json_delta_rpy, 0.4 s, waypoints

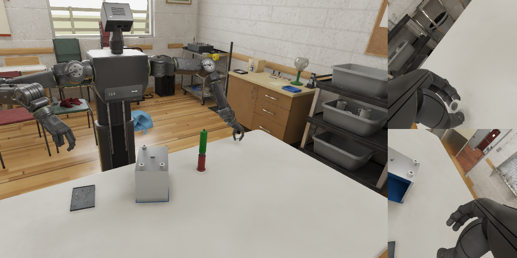R 453 -329 317, 0 0 -100, 82 57 0, 36, tips 12 15 104, 20 64 106, 5 64 105, -8 34 55, -18 33 50. L 322 642 43, 0 -2 -100, -37 -93 2, 15, tips 12 -26 104, 20 -53 105, 6 -53 105, -8 -35 48, -18 -34 43. Base. Camera 1346 -381 791, -75 50 -44, 53 84 5

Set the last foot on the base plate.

{"right": {"position": {"x": -0.3, "y": -0.2, "z": 0.0}, "rotation": {"roll": 0.1, "pitch": 0.0, "yaw": 0.0}, "thumb": {"thumb_x": 0.0, "thumb_y": 0.1, "thumb_z": 0.0}, "index": {"index_x": 0.0, "index_y": -0.2, "index_z": 0.0}, "middle": {"middle_x": 0.0, "middle_y": 0.4, "middle_z": 0.1}, "ring": {"ring_x": 0.0, "ring_y": 0.1, "ring_z": -0.1}, "little": {"little_x": 0.0, "little_y": 0.0, "little_z": 0.1}}, "left": {"position": {"x": 27.5, "y": -50.5, "z": 75.3}, "rotation": {"roll": -8.5, "pitch": -5.1, "yaw": -14.4}, "grip": 0.00, "thumb": {"thumb_x": 0.7, "thumb_y": -13.0, "thumb_z": -4.0}, "index": {"index_x": -1.2, "index_y": 7.3, "index_z": -2.0}, "middle": {"middle_x": -0.4, "middle_y": 7.6, "middle_z": -3.1}, "ring": {"ring_x": 0.0, "ring_y": -1.0, "ring_z": -1.0}, "little": {"little_x": 0.3, "little_y": -0.2, "little_z": -0.4}}, "base": {"forward": 0.0, "left": -0.1, "turn_left": 0.0}}
